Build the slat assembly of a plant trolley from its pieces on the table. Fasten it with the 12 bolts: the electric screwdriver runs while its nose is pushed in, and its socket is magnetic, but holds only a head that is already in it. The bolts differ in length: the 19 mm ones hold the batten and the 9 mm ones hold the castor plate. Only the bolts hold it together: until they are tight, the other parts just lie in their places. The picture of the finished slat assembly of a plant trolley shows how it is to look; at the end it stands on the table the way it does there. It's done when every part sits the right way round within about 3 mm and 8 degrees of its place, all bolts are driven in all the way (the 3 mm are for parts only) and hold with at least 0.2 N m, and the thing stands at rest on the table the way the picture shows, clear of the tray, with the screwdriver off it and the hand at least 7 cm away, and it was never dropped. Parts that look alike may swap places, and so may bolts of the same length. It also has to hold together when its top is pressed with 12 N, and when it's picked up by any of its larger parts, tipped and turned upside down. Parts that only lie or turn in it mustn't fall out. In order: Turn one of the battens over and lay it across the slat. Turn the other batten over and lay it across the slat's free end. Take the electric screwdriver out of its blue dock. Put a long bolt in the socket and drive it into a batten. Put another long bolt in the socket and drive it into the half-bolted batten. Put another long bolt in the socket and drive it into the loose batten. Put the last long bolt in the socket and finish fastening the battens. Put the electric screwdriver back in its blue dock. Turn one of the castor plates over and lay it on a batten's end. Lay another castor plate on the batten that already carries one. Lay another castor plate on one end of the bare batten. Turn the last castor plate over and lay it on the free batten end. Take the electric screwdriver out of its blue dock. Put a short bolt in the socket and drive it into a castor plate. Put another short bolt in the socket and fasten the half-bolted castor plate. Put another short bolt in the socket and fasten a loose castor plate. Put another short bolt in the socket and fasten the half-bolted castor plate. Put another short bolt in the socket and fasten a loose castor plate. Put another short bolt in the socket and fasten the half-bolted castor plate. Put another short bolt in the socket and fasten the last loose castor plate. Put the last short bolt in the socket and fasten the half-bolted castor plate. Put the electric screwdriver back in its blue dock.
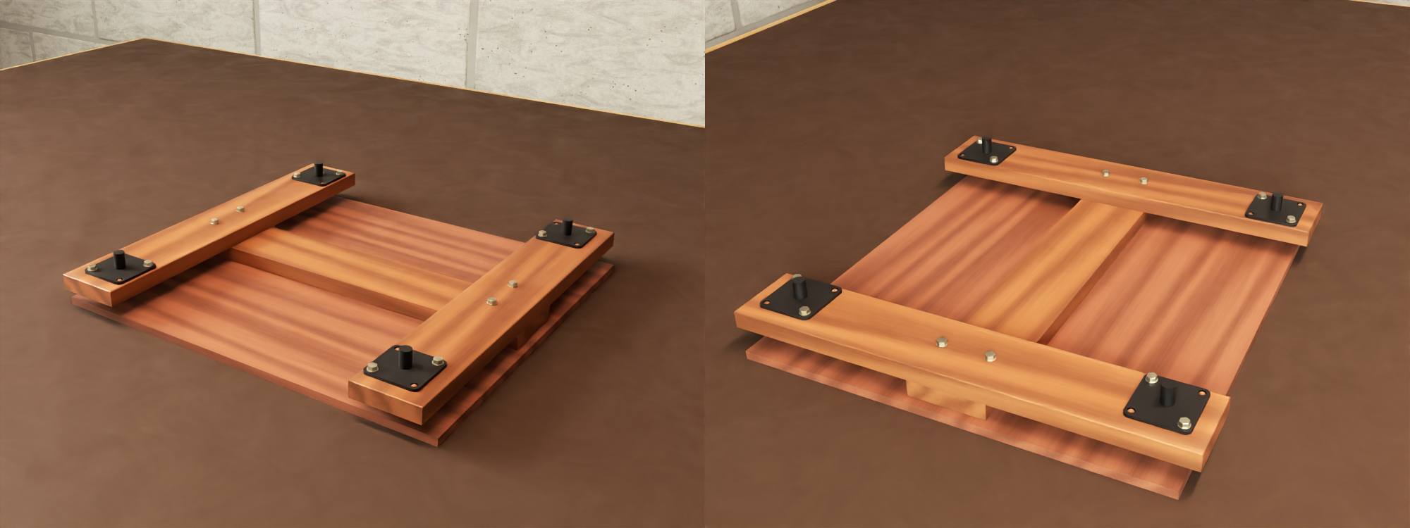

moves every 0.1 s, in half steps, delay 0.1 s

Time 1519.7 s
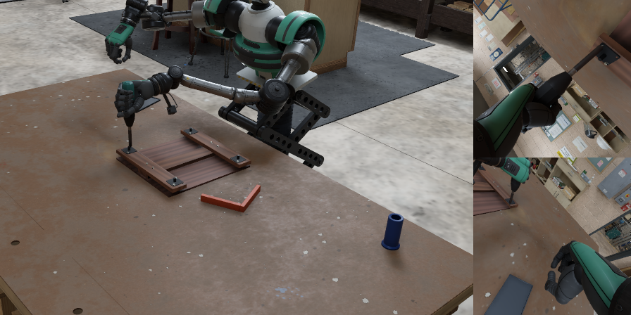C528 R409694788500600500444500417000t517536607i518558608m507543574r490540566l478539560e425680887 L425693683477509403595482476000t536435602i520464571m506466570r491471567l479472566e540697734

L500514500
hold
hold
hold
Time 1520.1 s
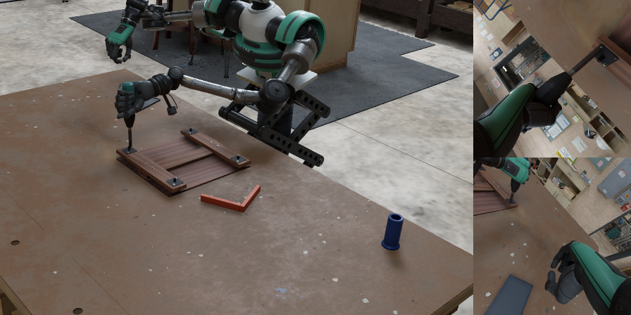C528 R409694789500600500444500417000t517536607i518558608m507543574r490540566l478539560e425680887 L425694682477509403595482476000t536435602i520464571m506466570r491471567l479472566e540697735

Lr499489484
Ll499487481
L501508503e498516508
hold
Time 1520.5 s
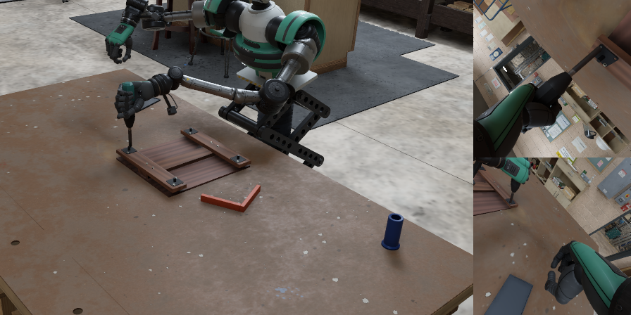C528 R409694789500600500444500417000t517536607i518558608m507543574r490540566l478539560e425680887 L425694682477510403595482476000t536435602i520464571m506466570r491471567l479472566e540697734

L501512503
hold
hold
L499510502
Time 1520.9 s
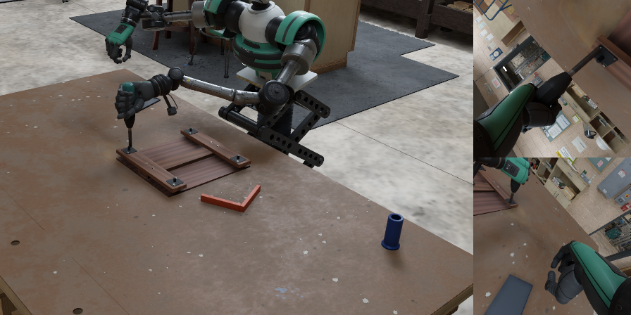C528 R409694789500600500444500417000t517536607i518558608m507543574r490540566l478539560e425680887 L425694682477509403595482476000t536435602i520464571m505466570r491471567l479472566e539699735

L499512502
hold
Ll498488481
Lt497495497
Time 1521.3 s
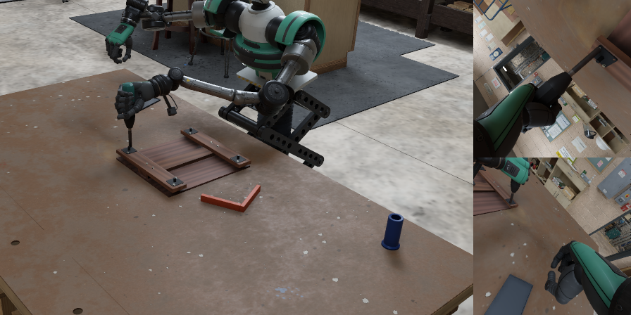C528 R409694789500600500444500417000t517536607i518558608m507543574r490540566l478539560e425680887 L425694682477510403595482476000t536435602i520464571m505466570r491471567l479472566e539699735

L499512502i501491483
hold
Lr499489484
hold
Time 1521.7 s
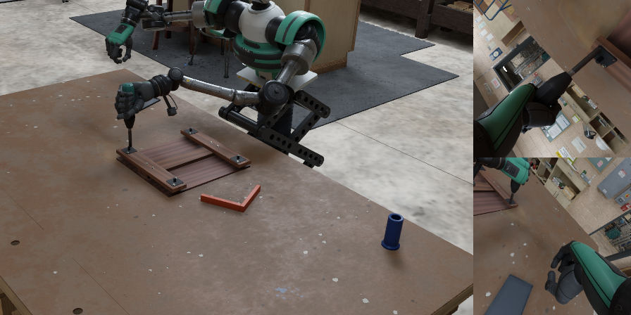C528 R409694789500600500444500417000t517536607i518558608m507543574r490540566l478539560e425680887 L425694682477510403595482476000t536435602i519464571m505466570r491471567l479472566e539699736

L501512503
hold
hold
L499512502
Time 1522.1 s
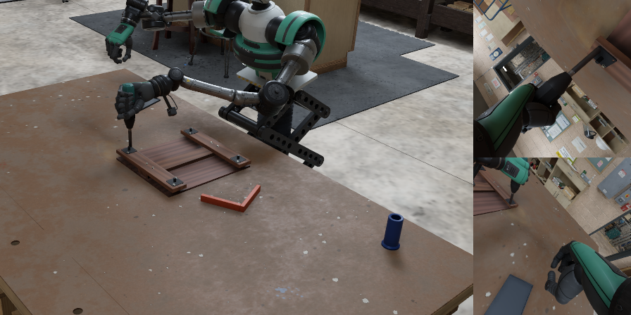C528 R409694789500600500444500417000t517536607i518558608m507543574r490540566l478539560e425680887 L425695682477510403595482476000t536435602i519464571m505466570r491471567l479472566e539699736

hold
hold
L499512502
Li502492482
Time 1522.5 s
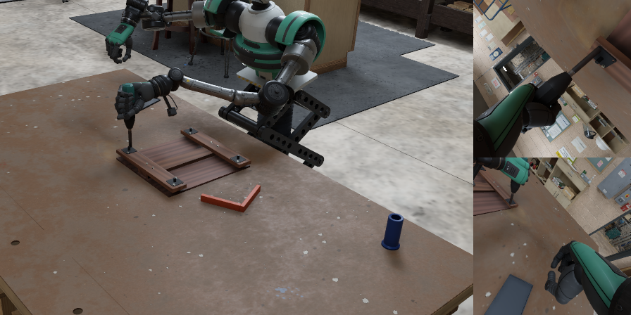C528 R409694789500600500444500417000t517536607i518558608m507543574r490540566l478539560e425680887 L425695682477510403595482476000t536435602i519464571m505466570r491471567l479472566e539699736

hold
L501512503t498496498
Ll499487481
hold
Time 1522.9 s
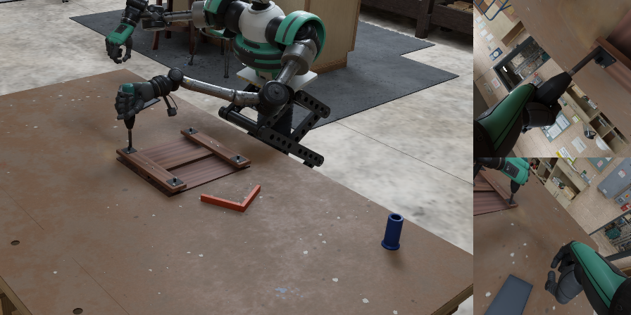C528 R409694789500600500444500417000t517536607i518558608m507543574r490540566l478539560e425680887 L425695682477510403595482476000t536435602i520464571m505466570r491471567l479472566e539699736

L499514502
hold
Lm500489486
L499512502
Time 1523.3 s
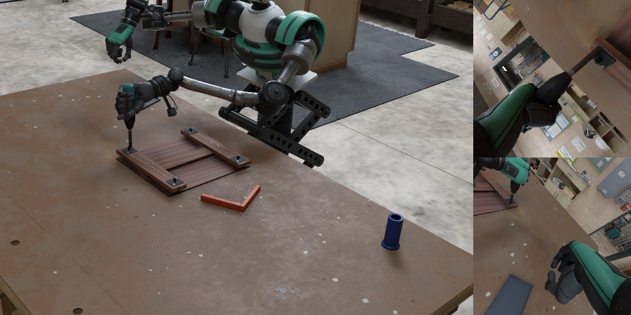C528 R409694789500600500444500417000t517536607i518558608m507543574r490540566l478539560e425680887 L425695682478510403595482476000t536435602i520464571m505466570r491471567l479472566e539699736

hold
L499514502
hold
hold
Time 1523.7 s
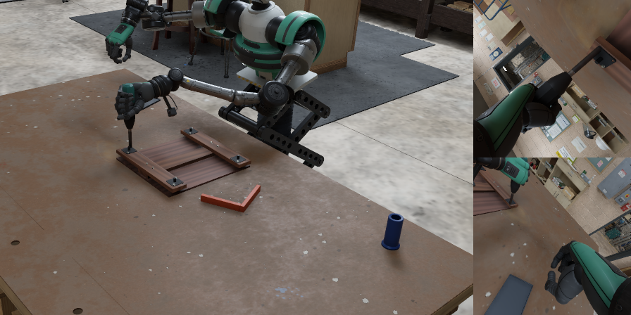C528 R409694789500600500444500417000t517536607i518558608m507543574r490540566l478539560e425680887 L425695682477510403595482476000t536435602i520464571m505466570r491471567l479472566e539699736

L499512502
hold
Lt498495497
hold
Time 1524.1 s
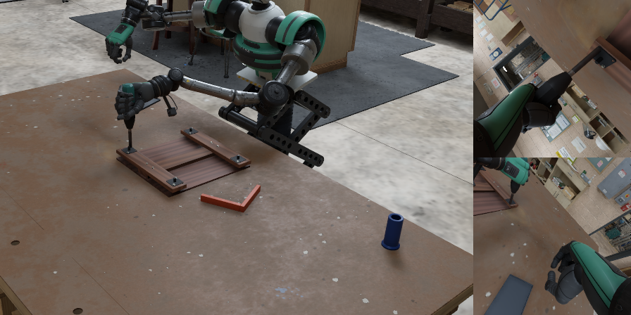C528 R409694789500600500444500417000t517536607i518558608m507543574r490540566l478539560e425680887 L425695682477510403595482476000t536435602i520464571m505466570r491471567l479472566e539699736

hold
hold
Ll498488481e491538530
hold
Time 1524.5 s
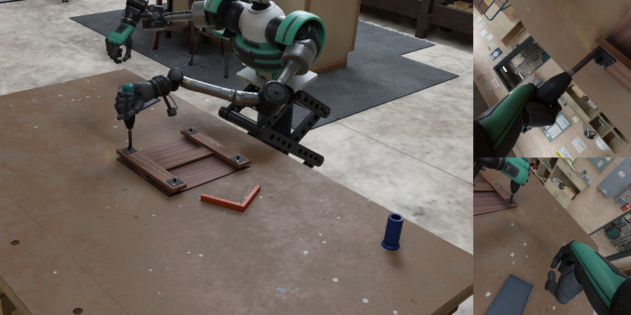C528 R409694789500600500444500417000t517536607i518558608m507543574r490540566l478539560e425680887 L425695682477510403595482476000t536435602i520464571m506466570r491471567l479472566e539699736

hold
hold
hold
hold
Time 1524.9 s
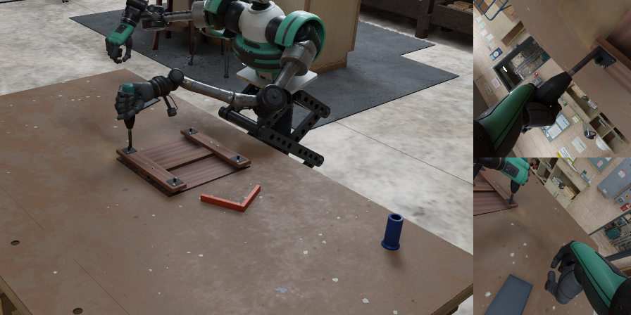C528 R409694789500600500444500417000t517536607i518558608m507543574r490540566l478539560e425680887 L425695682477510403595482476000t536435602i520464571m505466570r491471567l479472566e538703739

L499514502
hold
Lt499495497
hold
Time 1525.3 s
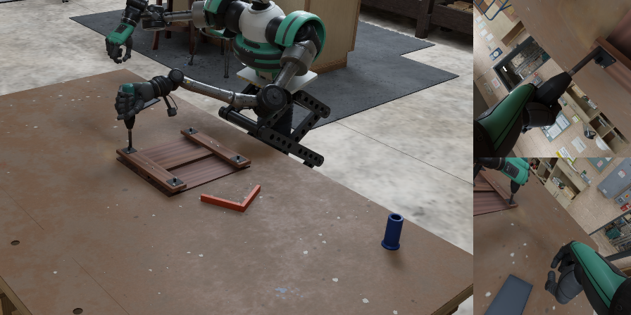C528 R409694789500600500444500417000t517536607i518558608m507543574r490540566l478539560e425680887 L425695682477510403595482476000t536435602i520464571m505466570r491471567l479472566e538703739

Li502491483l499487481
hold
hold
hold
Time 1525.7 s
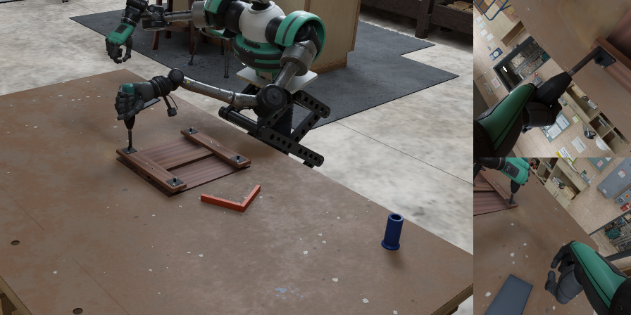C528 R409694789500600500444500417000t517536607i518558608m507543574r490540566l478539560e425680887 L425695682477510403595482476000t537435602i520464571m506466570r491471567l479472566e538703739

hold
hold
hold
hold
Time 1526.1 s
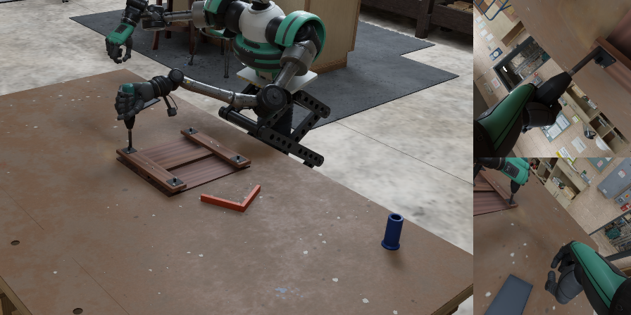C528 R409694789500600500444500417000t517536607i518558608m507543574r490540566l478539560e425680887 L425695682477510403595482476000t537435602i520464571m506466570r491471567l479472566e538703739

Lt498495497
hold
hold
Lt497495497l498487482
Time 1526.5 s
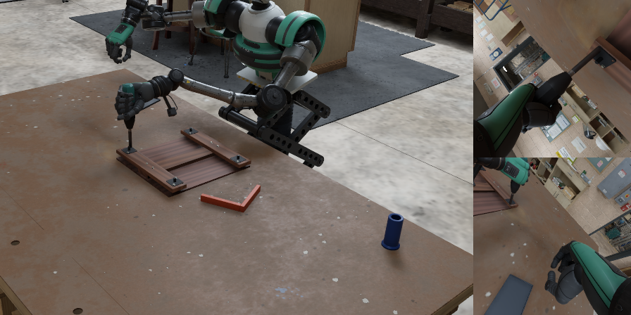C528 R409694789500600500444500417000t517536607i518558608m507543574r490540566l478539560e425680887 L425695682477510403595482476000t537435602i520464571m506466570r491471567l479472566e538703739

hold
hold
hold
Lr500489484
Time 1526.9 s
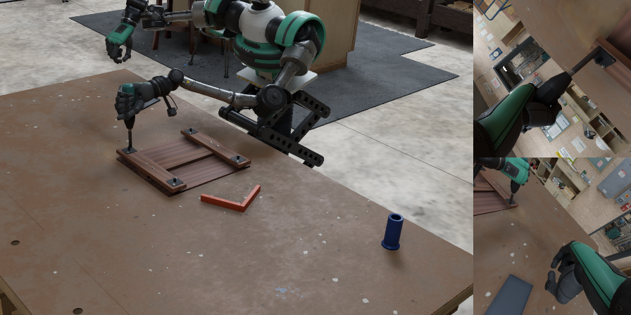C528 R409694789500600500444500417000t517536607i518558608m507543574r490540566l478539560e425680887 L425695682477510403595482476000t536435602i520464571m506466570r491471567l479472566e538703739

hold
hold
hold
L498512499501500498500t498496498r499489484
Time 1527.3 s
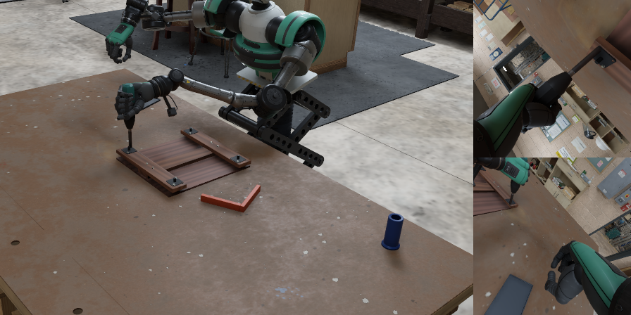C528 R409694789500600500444500417000t517536607i518558608m507543574r490540566l478539560e425680887 L425695682477510403595482476000t536435602i520464571m506466570r492470567l479472566e538703739

L499510495505500499500
L498508492507500500500l498488481
L499506490507500500500
L497506489508500498500i501491483
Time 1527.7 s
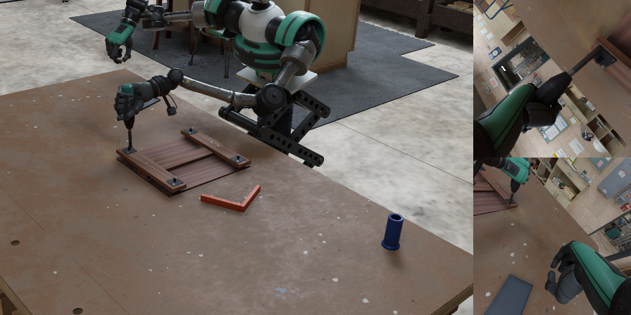C528 R409694789500600500444500417000t517536607i518558608m507543574r490540566l478539560e425680887 L425695681477513404595482475000t536435602i520464571m506466570r492471567l479472566e537702739

L498510485514498497500
L497512482515498498500
L496512479515500498500m499490485
L496512479515502498500r498489484
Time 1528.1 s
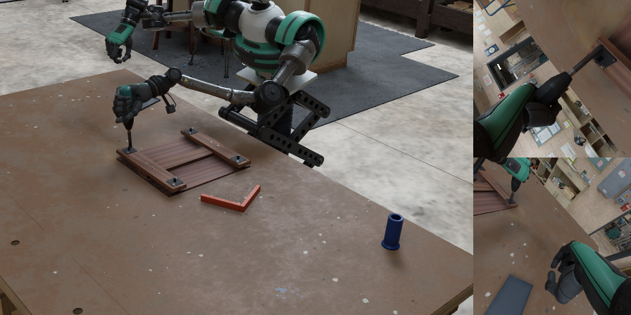C528 R409694789500600500444500417000t517536607i518558608m507543574r490540566l478539560e425680887 L424696678478522405595483474000t536435602i520464571m506466570r492470567l479472566e535699738

L498512480515500498500
L500512481515500498500l499487481
L498512480515500498500
L499510483515500498500
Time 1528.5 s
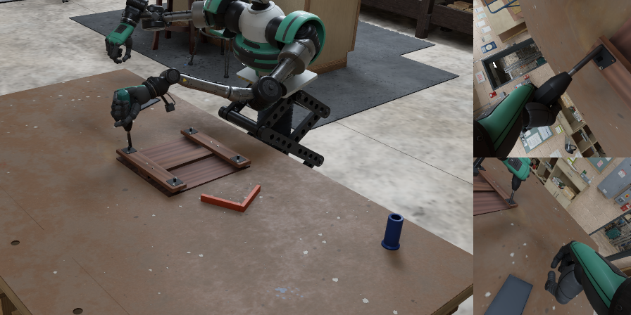C528 R409694789500600500444500417000t517536607i518558608m507543574r490540566l478539560e425680887 L423699674478535409595485472000t536435602i520464571m505466570r491471567l479472566e533696737

L499508486514500497500
L498506487513500498500
L498502487511502497500m500490485
L497496489511502497500l498488481
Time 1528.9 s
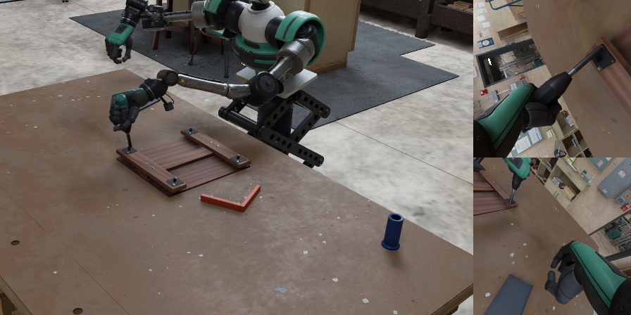C528 R409694788500600500444500417000t517536607i518558608m507543574r490540566l478539560e425680887 L423702670480545413595486471000t536435602i520464571m505466570r491471567l479472566e530692737

L499486490510500499500
L500482493507500500500
Lr499489485
hold
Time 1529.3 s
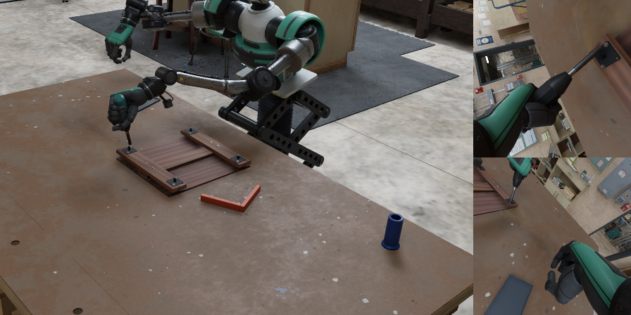C528 R409694788500600500444500417000t517536607i518558608m507543574r490540566l478539560e425680887 L423701668480550416594487470000t536435602i520464571m505466570r491471567l479472566e527688738

hold
hold
Li502492482
hold
Lr499489484
hold
hold
hold
Ll499488481
hold
hold
hold
hold
Lm500490486
hold
Lt497495497
hold
hold
hold
hold
hold
hold
hold
Li501491483
hold
hold
hold
Lt498496498l498488480
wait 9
Lm500490485r498489484
hold
Li502492483
hold
hold
hold
Ll499487481
hold
Lt499495497
hold
hold
Lr499489483
hold
hold
hold
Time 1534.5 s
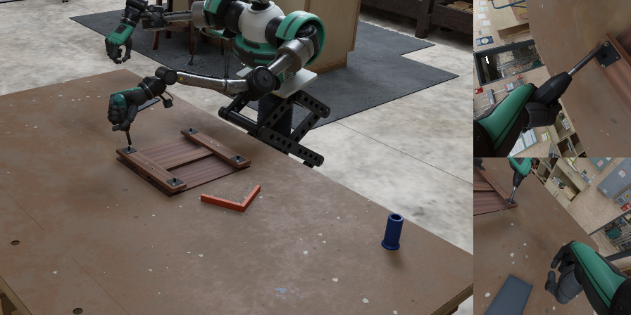C528 R409694788500600500444500417000t517536607i518558608m507543574r490540566l478539560e425680887 L423701668480550416594487470000t536434601i520464571m505466570r491470567l479472566e527687738

hold
Ll498488481
hold
hold
hold
Lt497495498
hold
hold
hold
Lm499489486r499489484
hold
Lt498495496
Li501491483
hold
hold
hold
hold
hold
hold
Lt497496498
Lm500490486
hold
hold
hold
Lr498489484
hold
hold
hold
hold
hold
Lr499489484
hold
Ll499487481
hold
hold
hold
hold
hold
hold
hold
Li502492482l498488481
Lt498496498
hold
hold
hold
hold
hold
hold
hold
Lm500490485
hold
Lt498495497
hold
hold
hold
hold
hold
hold
hold
Ll499487481
hold
Lm500489486
hold
hold
Lt499495497i501491483
hold
hold
Ll498488481
hold
hold
hold
Lt498495498
hold
hold
Lt497495497
hold
hold
hold
hold
hold
hold
hold
hold
hold
hold
Li502492483
hold
hold
hold
hold
hold
hold
hold
Lm499490485
hold
Ll499487481
hold
hold
hold
hold
hold
Ll498488481
hold
hold
hold
hold
Lm500489486
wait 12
Li501492482
hold
hold
hold
hold
hold
Ll499487481
Lt498496496
hold
hold
Lt498496498
Lm500490485
hold
Lt498496499
Ll498488481
hold
hold
hold
hold
hold
hold
hold
Lt498495497i502491483
hold
hold
hold
hold
Lr499489485
hold
hold
hold
hold
Lt497495496
hold
Li501491483
hold
Lt498496498r499489484
hold
hold
Lt498496498
Lm500489486
hold
Lt498496498
hold
Ll499487482
Lt498496498
hold
hold
Lr498489484
hold
Ll498488481
hold
hold
hold
hold
Lt498495498r499489484
hold
Lm499490485
Li502492482
hold
hold
hold
hold
Lt498495496
hold
hold
Lt498495497m500490485
hold
hold
hold
hold
Lt498495498
hold
hold
hold
hold
hold
hold
hold
Li501491483
hold
hold
hold
Lt498495496l498488480
hold
hold
hold
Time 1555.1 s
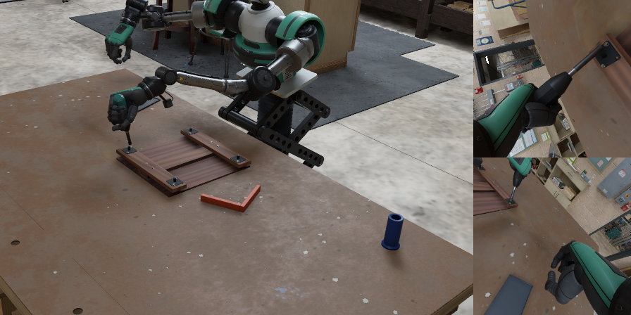C528 R409694788500600500444500417000t517536607i518558608m507543574r490540566l478539560e425680887 L423701668480550416594487470000t536435602i520464571m506466570r491471567l479472566e527687738

hold
Ll499487481
hold
Lt498496498
hold
hold
hold
hold
Lt497496498
Lr499489483l498488481
Li502492483
hold
hold
hold
hold
Lm500489486
hold
hold
hold
Lt498495498
hold
hold
hold
hold
hold
Lr498489484
hold
hold
Lt498494496
hold
Lr499489484
hold
Ll499487481
hold
hold
hold
hold
hold
hold
hold
Ll498488481
Li501491483
hold
hold
hold
hold
hold
hold
hold
hold
Lt498495497
Lm500490485
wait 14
Lm499490486
hold
Li502492482
hold
hold
hold
hold
hold
hold
hold
hold
Lm500490485l499487481
hold
hold
hold
L501494503
L503478502
L504456500
L521434496500496500500
L544426493497490498500l498488481
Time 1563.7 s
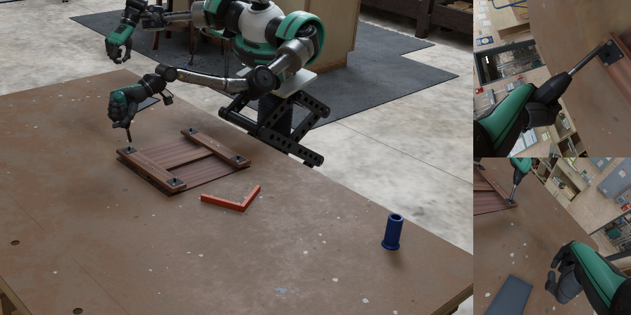C528 R408694788500600500444500417000t517536607i518558608m507543574r490540566l478539560e425680887 L423697668480549415594487470000t536435602i520464570m505466570r491470567l479472566e527686737

L571438487492482498500
L587458483490478497500
L594474479489476496500
L594476479489476496500
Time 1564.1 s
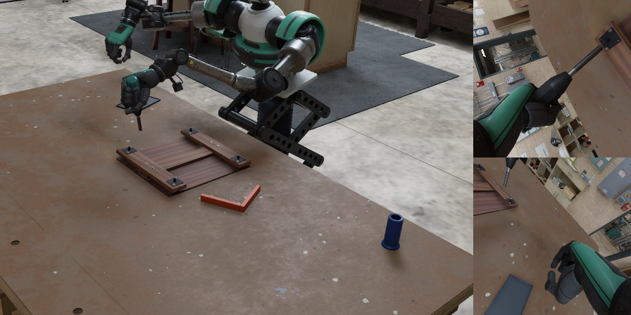C528 R409694788500600500444500417000t517536607i518558608m507543574r490540566l478539560e425680887 L436685666489545411597484481000t536435602i520464570m505466570r491471567l479472566e535687732

L594474479489474496500e562510479
L596472480489474496500i501491483m500489486
L597472479489474496500
L596470476488474497500t497496497
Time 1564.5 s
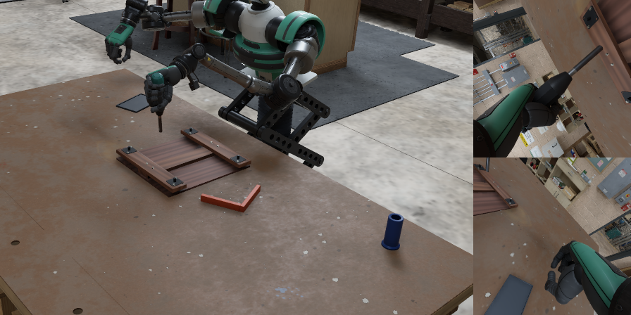C528 R409694788500600500444500417000t517536607i518558608m507543574r490540566l478539560e425680887 L456679661506536407598481499000t536435602i520464570m505466570r491471567l479472566e548690728

L596472476488474497500
L595472478489476496500
L595474478489476496500
L596472476488474497500
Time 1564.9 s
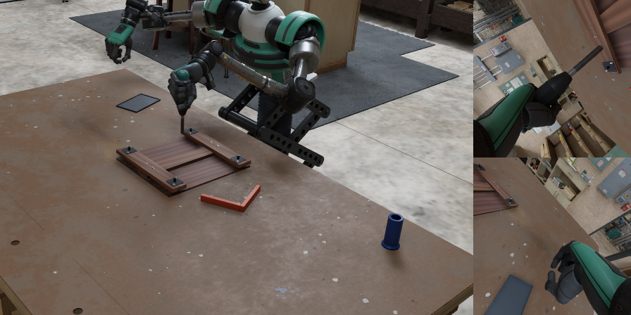C528 R409694788500600500444500417000t517536607i518558608m507543574r490540566l478539560e425680887 L476673657522526406596479517000t536434601i520464570m506466570r491470567l479472566e560691725

L594474475489474496500
L594472472489474496500
L592472476489476498500
L586474481489476498500
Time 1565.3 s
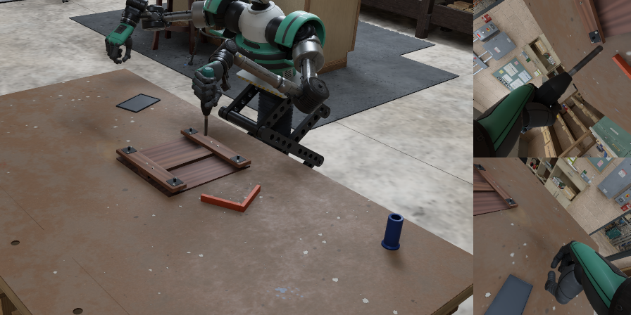C528 R409694788500600500444500417000t517536607i518558608m507543574r490540566l478539560e425680887 L496668651539517409591479535000t536434601i520464570m506466570r491470567l479472566e570689724

L570480488492480498500t498496499
L552484491494486499500
L531488495
L512494500500496500500
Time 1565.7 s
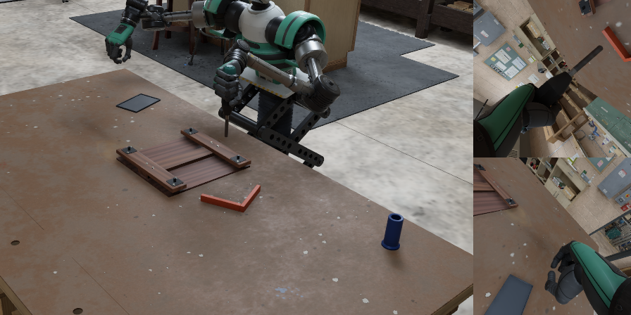C528 R409694788500600500444500417000t517536607i518558608m507543574r490540566l478539560e425680887 L511664649550510414586481548000t536435602i520464570m506466570r491470567l479472566e579688724

hold
hold
hold
hold
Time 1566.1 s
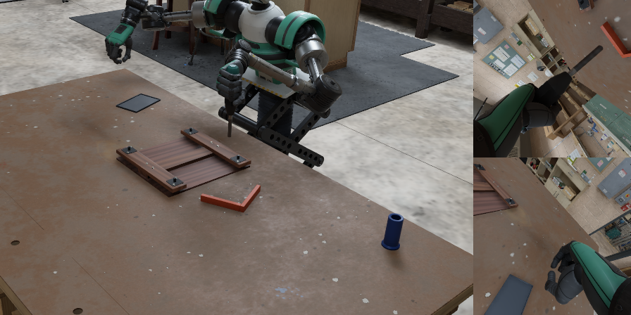C528 R409694788500600500444500417000t517536607i518558608m507543574r490540566l478539560e425680887 L513663648552509415584481550000t536435602i520464570m506466570r491470567l479472566e579688724

Lt498495497 B499503500
B498508500
B496513500
Li502492483 B495519501
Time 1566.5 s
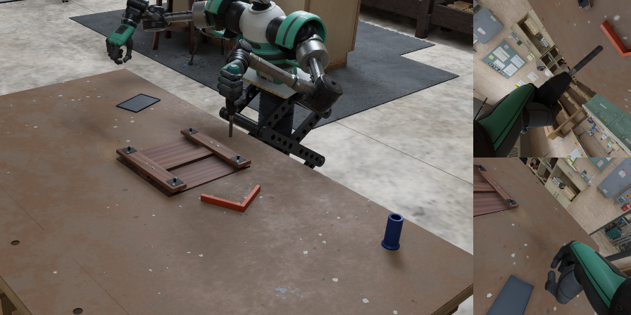C528 R410694787500600500444500417000t517536607i518558608m507543574r490540566l478539560e427680886 L515663647552509415584481550000t536435602i520464570m506466570r491470567l479472566e580688723

B493525501
B492531500
Lt498495496 B490536500
B489541501
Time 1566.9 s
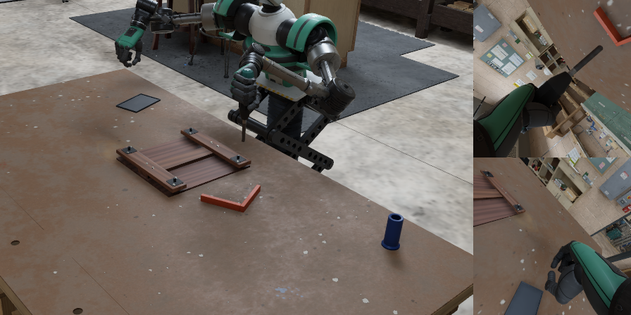C528 R418694782500600500444500417000t517536607i518558608m507543574r490540566l478539560e435680880 L523663642552509415584481550000t536435602i520464570m506466570r491470567l479472566e589688718

B487545501
B486549501
Lt498496498l499487482 B485552501
B485555501
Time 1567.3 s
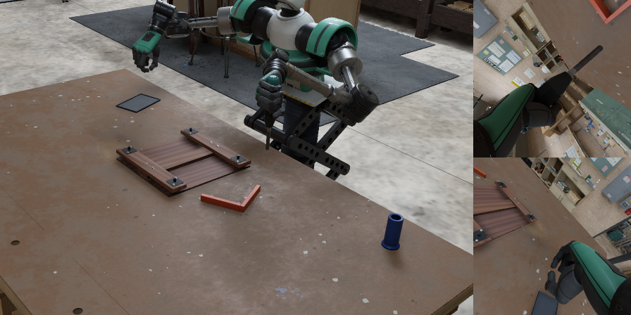C528 R435694771500600500444500417000t517536607i518558608m507543574r490540566l478539560e451680869 L540663631553509415584481550000t536434601i520464570m506466570r491470567l479472566e606688707

B484558501
B484559501
B484560501
L502496501 B483560501
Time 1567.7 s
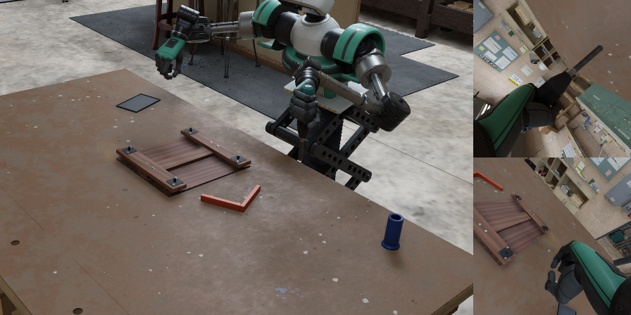C528 R459694755500600500445500417000t517536607i518558608m507543574r490540566l478539560e472680855 L564663615553509416584481551000t536434601i520464570m506466570r491470567l480472566e627688694

Lr498489485 B483560501
Lt498496498 B484559501
Ll498488481 B484558501
B484556501
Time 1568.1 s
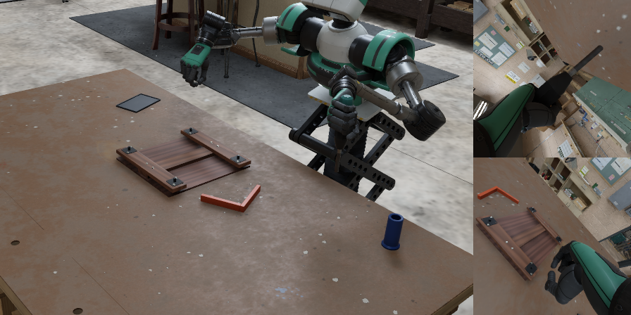C528 R481694740500600500445500416000t517536607i518558608m507543574r490540566l478539560e494680840 L587663601553509416584481551000t536435601i520464570m506466570r491470567l479471566e649688679

B485553501
B487549501
B488545501
B489541501
